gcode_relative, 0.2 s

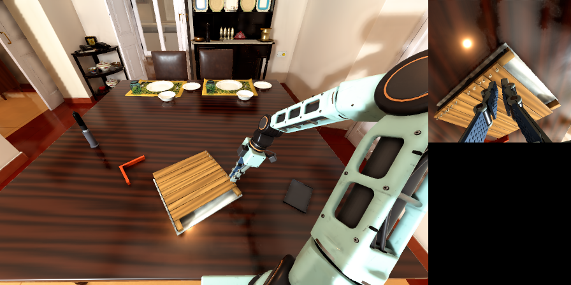R 453 45 105, -2 38 -93, -100 -6 0, 10. Base. Camera 4 134 688, 75 -1 -66, -1 -100 0

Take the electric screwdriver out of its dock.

M100 (base) 0.0 14.5 0.0
